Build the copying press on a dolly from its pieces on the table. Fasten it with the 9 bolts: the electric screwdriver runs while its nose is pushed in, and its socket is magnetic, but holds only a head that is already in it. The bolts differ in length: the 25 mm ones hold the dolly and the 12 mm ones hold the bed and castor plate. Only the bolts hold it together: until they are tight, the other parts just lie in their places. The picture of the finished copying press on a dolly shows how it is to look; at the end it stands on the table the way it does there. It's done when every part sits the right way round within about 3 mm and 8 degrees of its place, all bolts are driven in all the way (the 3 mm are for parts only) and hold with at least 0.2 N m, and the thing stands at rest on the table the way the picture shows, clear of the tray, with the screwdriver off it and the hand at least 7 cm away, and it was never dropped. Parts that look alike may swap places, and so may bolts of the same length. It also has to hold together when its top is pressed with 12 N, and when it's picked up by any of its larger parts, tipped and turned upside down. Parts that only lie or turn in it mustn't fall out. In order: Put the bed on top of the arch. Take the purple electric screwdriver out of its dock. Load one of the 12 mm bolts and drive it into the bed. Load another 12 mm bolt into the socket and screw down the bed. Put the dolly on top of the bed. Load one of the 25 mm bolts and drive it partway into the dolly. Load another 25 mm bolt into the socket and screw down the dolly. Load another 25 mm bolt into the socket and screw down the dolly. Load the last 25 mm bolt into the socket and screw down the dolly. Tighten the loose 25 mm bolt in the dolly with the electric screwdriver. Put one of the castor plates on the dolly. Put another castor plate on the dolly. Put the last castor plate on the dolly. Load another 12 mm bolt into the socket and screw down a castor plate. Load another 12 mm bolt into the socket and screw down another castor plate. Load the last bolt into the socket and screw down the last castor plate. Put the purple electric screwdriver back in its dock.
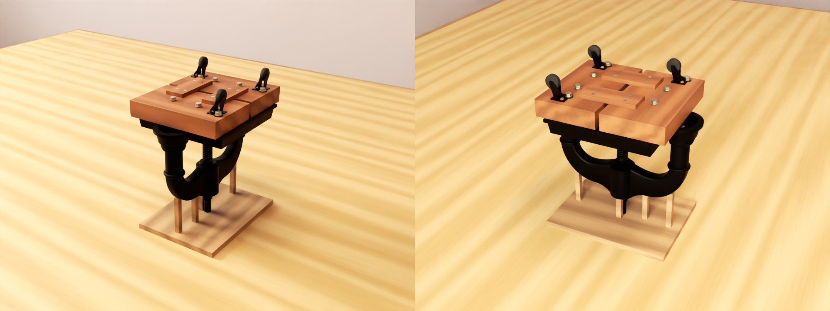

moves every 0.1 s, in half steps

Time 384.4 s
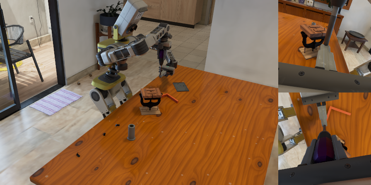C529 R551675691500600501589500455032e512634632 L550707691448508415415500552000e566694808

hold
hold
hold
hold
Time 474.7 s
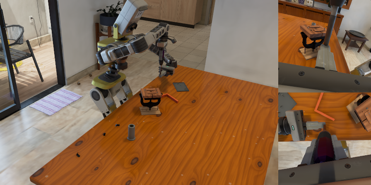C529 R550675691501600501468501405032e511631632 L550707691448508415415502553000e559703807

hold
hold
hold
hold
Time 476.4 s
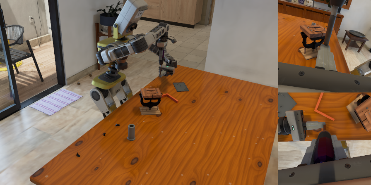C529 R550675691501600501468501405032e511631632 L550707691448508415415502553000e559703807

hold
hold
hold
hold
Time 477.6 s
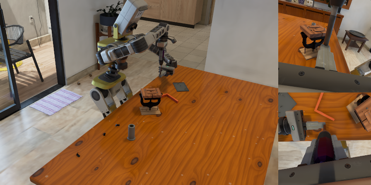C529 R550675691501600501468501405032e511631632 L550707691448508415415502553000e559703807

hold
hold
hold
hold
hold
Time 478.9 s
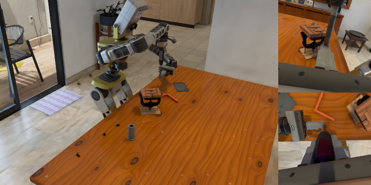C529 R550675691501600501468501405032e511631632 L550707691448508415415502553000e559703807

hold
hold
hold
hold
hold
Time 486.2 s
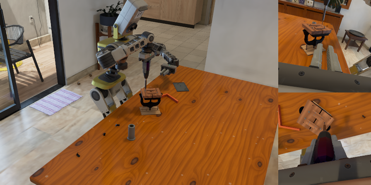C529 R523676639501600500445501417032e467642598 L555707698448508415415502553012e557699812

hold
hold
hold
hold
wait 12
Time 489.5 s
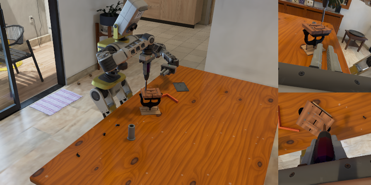C529 R523679638501600501444501417032e468647597 L555707698448508415415502553012e557699812

hold
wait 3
R498502501
R498508501
R500512500
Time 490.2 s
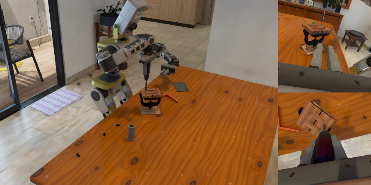C529 R523680638501600500445501417032e468647597 L555707698448508415415502553012e557699812

R500512500
R500510500
R500508500
R500506500
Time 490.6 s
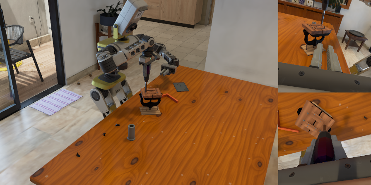C529 R523682638501600500445501417032e468648596 L555707698448508415415502553012e557699812

hold
R498502501
hold
hold
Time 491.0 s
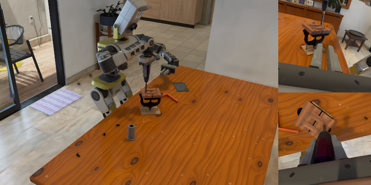C529 R523683638501600500445501417032e468648596 L555707698448508415415502553012e557699812

hold
hold
Re512524495
hold
hold
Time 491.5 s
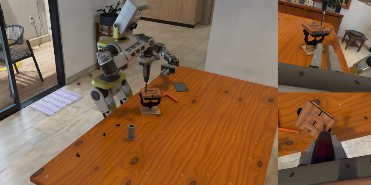C529 R523683638501600500444501417032e469651596 L555707698448508415415502553012e557698812

hold
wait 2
R500504500
R500510500
R500514500
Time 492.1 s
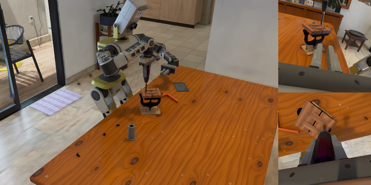C529 R523683638501600500444501417032e469652596 L555707698448508415415502553012e557698812

R500512500
R500512500
hold
hold
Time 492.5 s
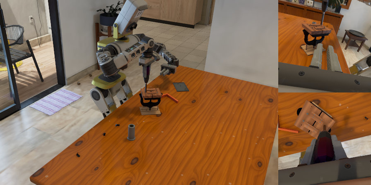C529 R523684638501600500444501417032e469652596 L555707698448508415415502553012e557698812

hold
hold
Re502516499
R500512500
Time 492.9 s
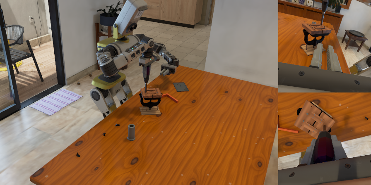C529 R523684638501600500444501417032e469653596 L554707698448508415415502553012e557699812

hold
R500510500
hold
hold
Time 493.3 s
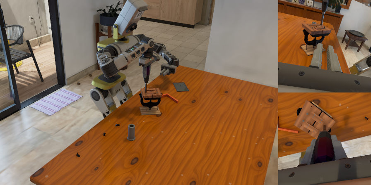C529 R523684638501600500444501417032e470653596 L555707698448508415415502553012e557699812

hold
hold
R500510500
hold
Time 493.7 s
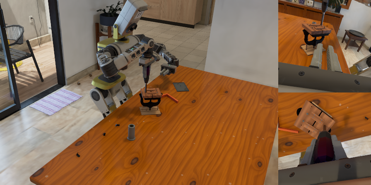C529 R523684638501600500444501417032e470654596 L555707698448508415415502553012e557699812

hold
R500510500
hold
hold
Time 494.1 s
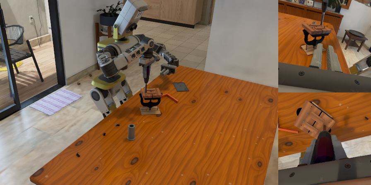C529 R523684638501600500444501417032e470654596 L555707698448508415415502553012e557699812

R500510500
hold
hold
R500510500
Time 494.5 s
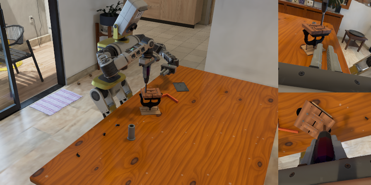C529 R523685638501600500444501417032e470654596 L555707698448508415415502553012e557699812

hold
R500510500
hold
R500510500
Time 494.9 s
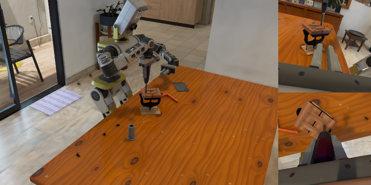C529 R523685638501600500444501417032e470654596 L555707698448508415415502553012e557699812

hold
R500510500
hold
R500510500
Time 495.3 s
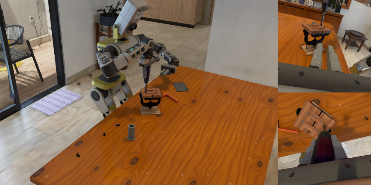C529 R523685638501600500444501417032e470654596 L555707698448508415415502553012e557699812

hold
R500510500
hold
hold
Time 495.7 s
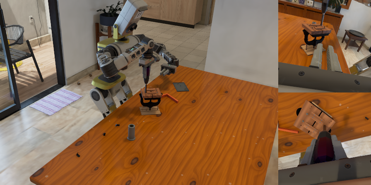C529 R523685638501600500444501417032e470654596 L555707698448508415415502553012e557699812

R500510500
hold
hold
R500510500
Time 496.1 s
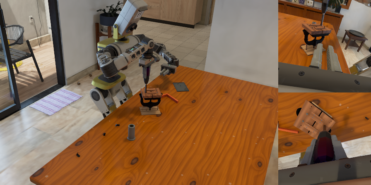C529 R523685638501600500444501417032e470654596 L555707698448508415415502553012e557699812

hold
hold
R500510500
hold
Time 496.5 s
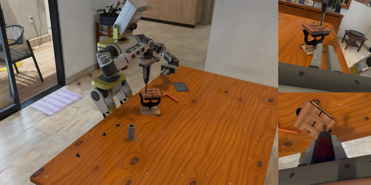C529 R523685638501600500444501417032e470654596 L555707698448508415415502553012e557699812

hold
hold
hold
R500510500
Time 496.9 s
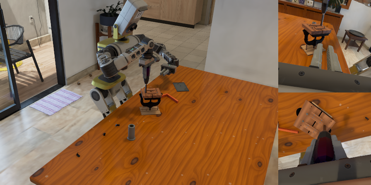C529 R523685638501600500444501417032e470654596 L555707698448508415415502553012e557699812

hold
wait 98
R500508500
R500504500
R500498500
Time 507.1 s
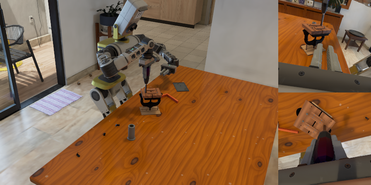C529 R523685638501600500444501417032e470654596 L555707698448508415415502553012e557699812

R500490500
R500484500
R498476501
R497466513
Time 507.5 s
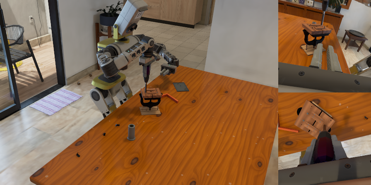C529 R523682638501600501445501417032e470653596 L555707698448508415415502553012e557699812

R496468524
R494482534
R494498536
R496510527
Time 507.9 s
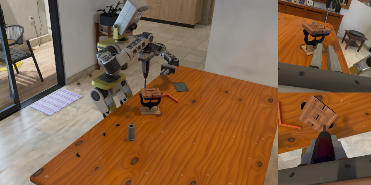C529 R522679645501600500444501417032e474650597 L555707698448508415415502553012e557699812

R497512513
R498508504
hold
hold
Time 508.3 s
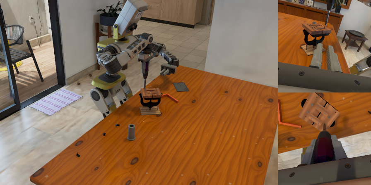C529 R522680646501600500445501417032e474650598 L555707698448508415415502553012e557699812

hold
Re514524499
hold
hold
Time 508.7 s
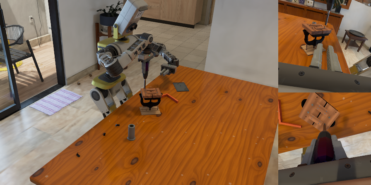C529 R522681646501600501444501417032e476653597 L555707698448508415415502553012e557699812

hold
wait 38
R503502497
R505504496
R503506497
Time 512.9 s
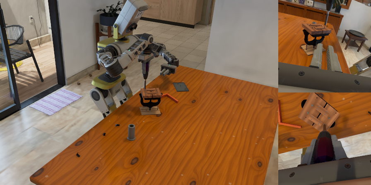C529 R522681646501600500445501417032e476654597 L555707698448508415415502553012e557699812

R500506500
R500506500
R500504500
hold
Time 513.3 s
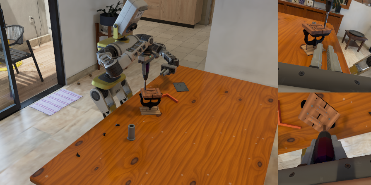C529 R522683646501600500445501417032e476654597 L555707698448508415415502553012e557699812

hold
hold
hold
Re506508501
hold
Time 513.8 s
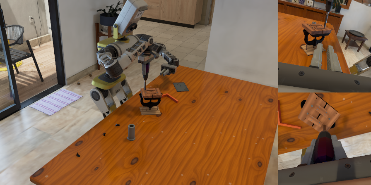C529 R522683646501600501444501417032e476655597 L555707698448508415415502553012e557699812

hold
hold
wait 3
R500504500
R500514500
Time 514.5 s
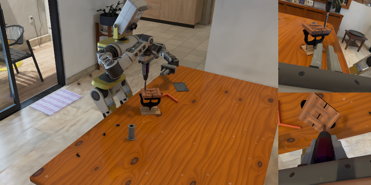C529 R522683646501600500444501417032e476656597 L555707698448508415415502553012e557699812

R500520500
R500516500
hold
R500510500
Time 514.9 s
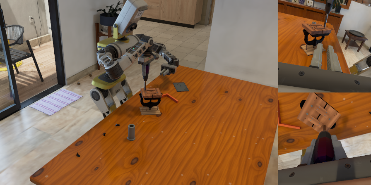C529 R522684646501600500444501417032e476657597 L555707698448508415415502553012e557699812

hold
hold
hold
hold
